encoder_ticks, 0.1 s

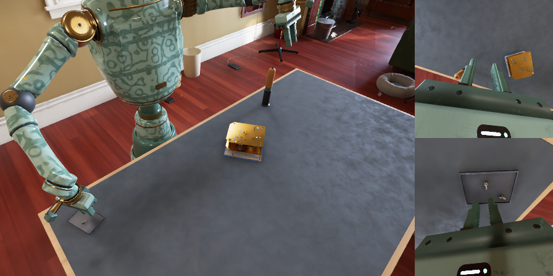R joints 34 64 -60 69 104 -74 -102, 365 -502 45, -8 12 -99, -85 -52 0, 19. L joints 89 70 -66 101 118 -122 74, 485 437 442, 30 14 -94, 10 -99 -12, 33. Torso joints 417. Base. Camera 1026 -527 866, -54 50 -68, 68 74 0
2439,2773,1368,2835,3236,1206,884,19,3065,2843,1299,3202,3389,662,2891,33,417,0,0,2048

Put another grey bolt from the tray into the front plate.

2439,2773,1369,2832,3237,1207,886,19,3065,2843,1299,3202,3389,662,2891,33,417,0,0,2048
